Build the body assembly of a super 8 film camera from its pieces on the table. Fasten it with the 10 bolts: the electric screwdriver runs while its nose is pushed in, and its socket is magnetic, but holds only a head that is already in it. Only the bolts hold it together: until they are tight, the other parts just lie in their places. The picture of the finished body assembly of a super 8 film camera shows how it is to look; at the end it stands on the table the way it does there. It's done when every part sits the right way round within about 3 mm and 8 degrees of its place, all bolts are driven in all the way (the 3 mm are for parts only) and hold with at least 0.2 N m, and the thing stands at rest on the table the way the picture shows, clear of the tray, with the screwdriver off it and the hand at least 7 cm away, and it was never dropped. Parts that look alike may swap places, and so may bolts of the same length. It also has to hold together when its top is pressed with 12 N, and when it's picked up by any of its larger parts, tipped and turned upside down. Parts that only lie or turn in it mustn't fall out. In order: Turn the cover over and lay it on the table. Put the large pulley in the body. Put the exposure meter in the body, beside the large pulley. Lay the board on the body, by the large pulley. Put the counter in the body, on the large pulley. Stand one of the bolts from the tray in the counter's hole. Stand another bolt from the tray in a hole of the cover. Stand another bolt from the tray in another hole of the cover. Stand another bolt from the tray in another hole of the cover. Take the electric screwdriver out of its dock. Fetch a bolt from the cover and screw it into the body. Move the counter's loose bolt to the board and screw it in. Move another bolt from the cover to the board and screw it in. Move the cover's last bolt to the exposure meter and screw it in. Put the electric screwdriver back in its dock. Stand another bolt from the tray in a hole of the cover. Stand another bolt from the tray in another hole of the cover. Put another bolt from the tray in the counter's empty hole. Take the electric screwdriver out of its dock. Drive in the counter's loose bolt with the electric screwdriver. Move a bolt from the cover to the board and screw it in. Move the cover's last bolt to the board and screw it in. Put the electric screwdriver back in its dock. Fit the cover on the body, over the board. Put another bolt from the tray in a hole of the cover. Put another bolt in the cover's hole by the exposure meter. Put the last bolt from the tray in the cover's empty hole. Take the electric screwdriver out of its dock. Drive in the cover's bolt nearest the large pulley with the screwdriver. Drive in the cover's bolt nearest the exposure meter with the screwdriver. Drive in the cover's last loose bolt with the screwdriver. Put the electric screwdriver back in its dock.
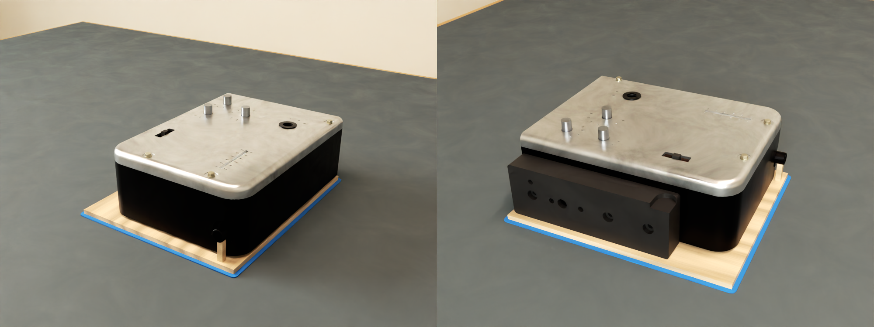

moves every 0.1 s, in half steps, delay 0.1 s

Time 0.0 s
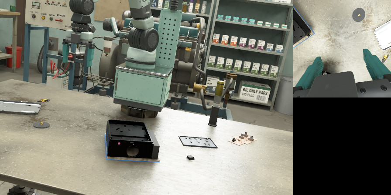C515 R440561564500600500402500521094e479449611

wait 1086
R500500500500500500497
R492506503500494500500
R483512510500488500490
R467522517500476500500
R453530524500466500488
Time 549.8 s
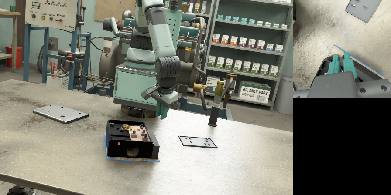C515 R537597541502591541584521449012e506482562

R600498540498420480500e575498507
R589498541499428482500e567498511
R575500538500438485500e558498511
R562500534499446487500
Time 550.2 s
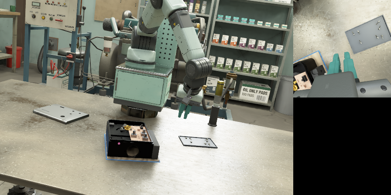C515 R558597550492592538600506506012e521482565

R550500530500456489500e538498512
R541500526501466492500
R529500519500476494500
R515500511500486496500
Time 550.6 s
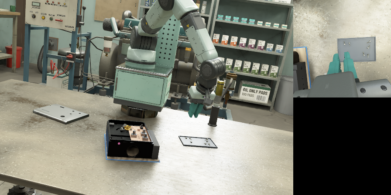C515 R565597556488593536596501529012e527482566

R507500505e509498504
hold
R500500500500500500500
hold
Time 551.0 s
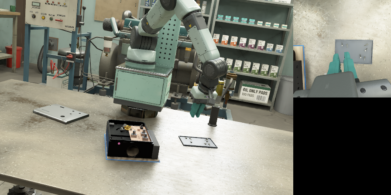C515 R566597556488593535595500531012e528482567

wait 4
R500502500
R500508500
R498518499
R500534500
R500548500
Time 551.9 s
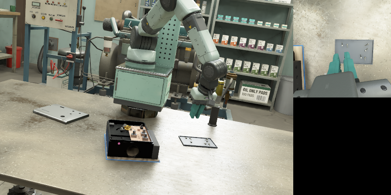C515 R566600556488593535595500531012e529484565

R500562500
R500566500
R500562500
R500550500
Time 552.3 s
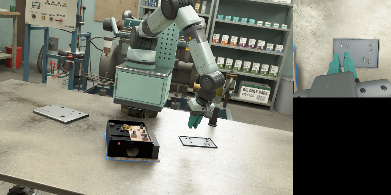C515 R566613556488593536595500531012e532494561

R500536500
R500520500
R501508498
hold
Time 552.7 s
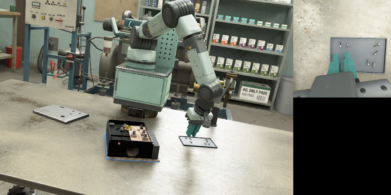C515 R566620556488593536595500531012e533498559

hold
hold
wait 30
R500500500502500501500
R500500500506500502500
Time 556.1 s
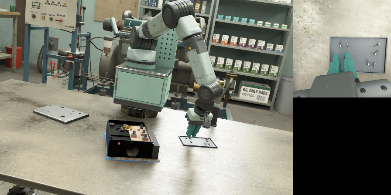C515 R566620556488592536595500531012e533498559

R500500500512502503500
R501504498521504507500
R503508499529506508500
R504508500537506509500
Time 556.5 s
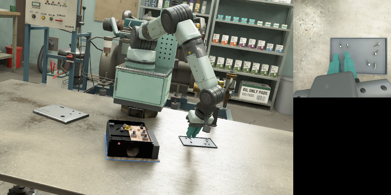C515 R566620556486586549596500528012e532506556

R503510497541506511500
R503510497535504510500
R503510499527504507500
R503508499516502504500
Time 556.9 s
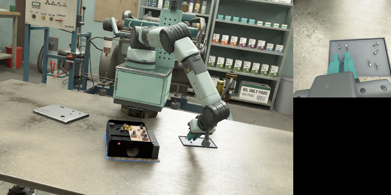C515 R567623555482568571597500524012e534524553

R500508500507502503500
hold
R500502500500500500500
hold
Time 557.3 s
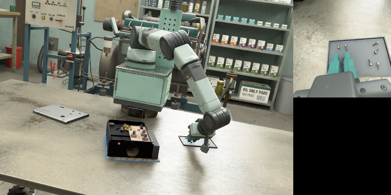C515 R567623555482567572597500524012e534528553

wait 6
R500502500
R500506500
R500506500
R500506500
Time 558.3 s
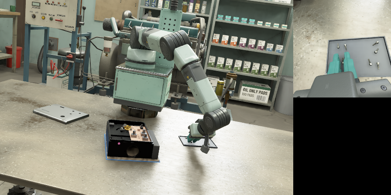C515 R567624555482567572597500524012e535528553

R502504501
R500500500
hold
hold
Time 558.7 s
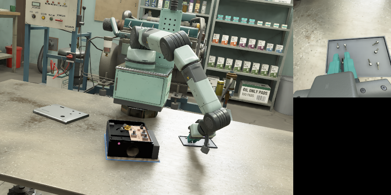C515 R567624555482567572597500524012e535528553

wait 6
R500500500500500500488
hold
hold
hold
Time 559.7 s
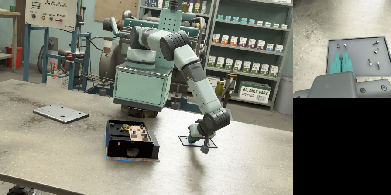C515 R567624555482567572597500524006e535528553

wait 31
R500498500
R500492500
R500484500
R495470496501504503500
R487458490500510506500
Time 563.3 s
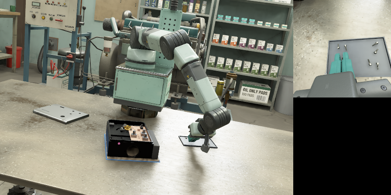C515 R567622555482567572597500524006e534525553

R474452478499522513500
R459450468499534519500
R443450461498544525500
R431452458498550530500
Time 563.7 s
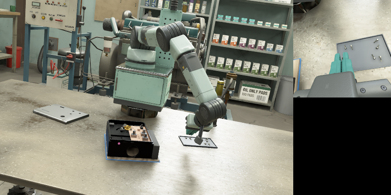C515 R560611549489566574599511505006e526516552

R423456457500554532500
R420458458500556530500
R417458459502556531500
R415458460504556532500
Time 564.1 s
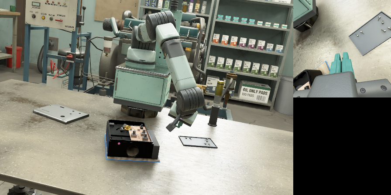C515 R543602540505566575588533465006e512508551

R419462466504554532500
R416466472507554531500
R413472475507556531500e454478507
R410480476508558532500
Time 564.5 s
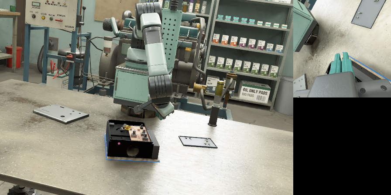C515 R523593532522566572551555434006e501502553

R413488481509556530500
R413492485512554529500
R411494491512556529500
R410498497513556527500
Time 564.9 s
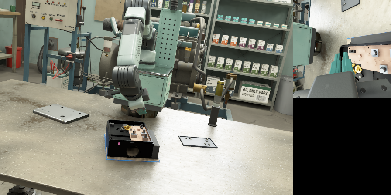C515 R504591529536567565507567426006e490501554

R409500499514556528500
R410502502517556527500
R409502505518558525500e459500511
R411500511516556524500
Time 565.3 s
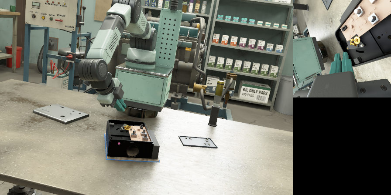C515 R487591529547568556468572438006e480500557

R410500514519556523500
R410502519519556521500
R408504524519558521500
R410502528519556521500
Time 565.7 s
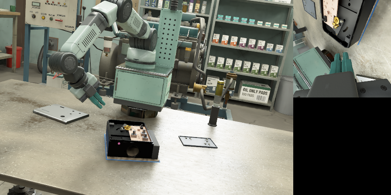C515 R467591532557570543436571469006e469500561

R411500532522558520500
R414498536523558518500
R415500538524558516500
R418502542522558514500e460502522
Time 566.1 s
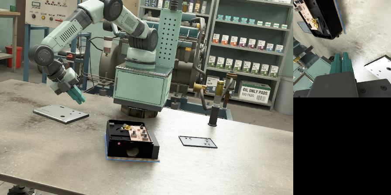C515 R448591539562573529422561512006e459500566

R423504544522558514500
R421506549522558514500
R422512552523558512500
R425520555524558510500
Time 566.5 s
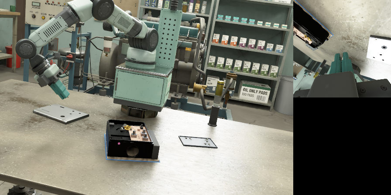C515 R431592549564576514432548555006e451500571

R430526558523558507500
R432530558523558507500e461522525
R433534563523560507500
R430538568523560507500
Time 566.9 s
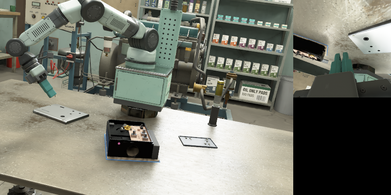C515 R415598561562578499461532586006e442505577

R435540573522560505500
R443542574522560505500
R445544579521560502500
R447544580521560502500e463534537
